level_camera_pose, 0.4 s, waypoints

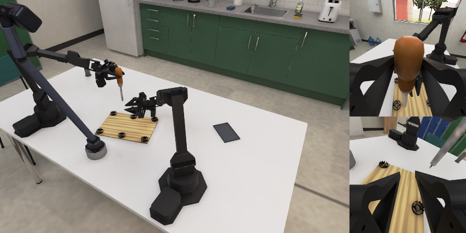R -262 744 1031, -92 35 17, 4 -34 94, 26. L -281 569 1077, 93 17 -33, -33 -2 -94, 37. Camera 1633, 0 62 79, 100 0 0
R435686508408535517504466594026 L430642519593517467467498406037

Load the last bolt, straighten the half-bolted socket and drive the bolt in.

R435689505412547503476450583030 L430642519593517467467498406032
